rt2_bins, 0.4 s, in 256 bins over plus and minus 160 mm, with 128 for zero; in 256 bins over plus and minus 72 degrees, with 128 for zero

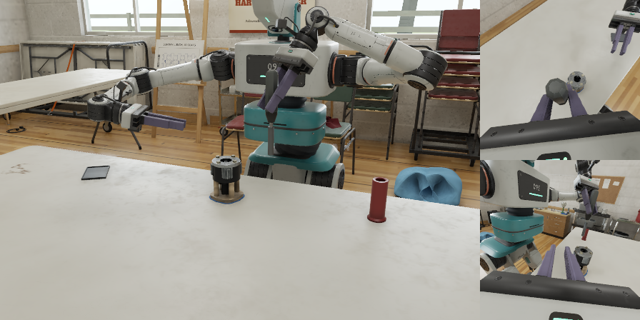R 389 -211 187, -37 91 -18, 93 38 0, 23. L 421 84 276, 46 -36 -81, -62 -79 0, 33. Base. Camera 1467 507 515, -85 -41 -33, -43 90 -1

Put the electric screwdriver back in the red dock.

0 128 128 128 128 128 128 209 128 200 126 128 128 128 255 128 128 128
